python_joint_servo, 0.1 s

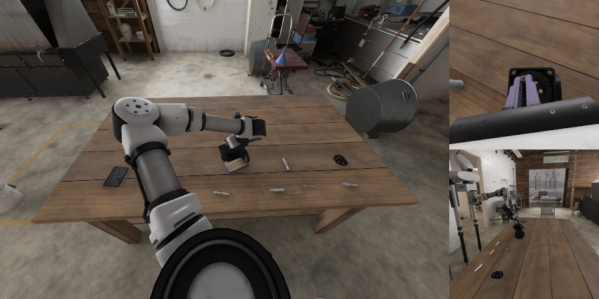R joints -36 105 109 115 120 84 60, 777 -54 928, 51 36 -78, 58 -81 1, 9. Torso joints 681. Base. Camera 247 -4 1471, 67 -3 -74, -5 -100 0
arm.servo_j([-0.624, 1.828, 1.906, 2.000, 2.092, 1.458, 1.042])
arm.gripper.move(0.009)
torso.move(0.681)
base.move(0.000, 0.000, 0.000)

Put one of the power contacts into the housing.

arm.servo_j([-0.625, 1.821, 1.912, 1.994, 2.090, 1.449, 1.048])
arm.gripper.move(0.024)
